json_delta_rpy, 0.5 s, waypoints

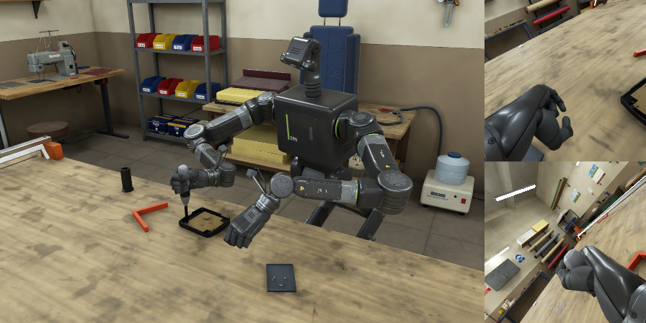R 644 -49 190, 84 54 5, 52 -83 17, 0, tips 36 65 102, 20 37 70, 6 35 70, -9 30 67, -21 29 66. L 584 164 56, -1 -32 -95, -100 0 0, 2, tips 17 -34 106, 18 -60 108, 6 -43 74, -10 -40 66, -22 -39 59. Base. Camera 1239 922 734, -62 -69 -39, -74 67 -2

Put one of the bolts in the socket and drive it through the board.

{"right": {"position": {"x": -0.1, "y": -1.9, "z": -12.2}, "rotation": {"roll": 0.3, "pitch": 0.0, "yaw": -0.1}, "thumb": {"thumb_x": -2.1, "thumb_y": 7.3, "thumb_z": -4.5}, "index": {"index_x": 0.1, "index_y": 8.0, "index_z": -16.0}, "middle": {"middle_x": -0.4, "middle_y": 6.9, "middle_z": -15.0}, "ring": {"ring_x": -1.9, "ring_y": 11.1, "ring_z": -18.9}, "little": {"little_x": -2.1, "little_y": 11.9, "little_z": -18.1}}, "left": {"position": {"x": -12.3, "y": 64.8, "z": -3.2}, "rotation": {"roll": -2.0, "pitch": 0.3, "yaw": 9.7}, "thumb": {"thumb_x": 0.0, "thumb_y": 0.2, "thumb_z": 0.0}, "index": {"index_x": -0.1, "index_y": -0.1, "index_z": 0.0}, "middle": {"middle_x": -0.1, "middle_y": 0.0, "middle_z": 0.1}, "ring": {"ring_x": 0.0, "ring_y": 0.0, "ring_z": 0.1}, "little": {"little_x": 0.1, "little_y": 0.0, "little_z": 0.1}}}
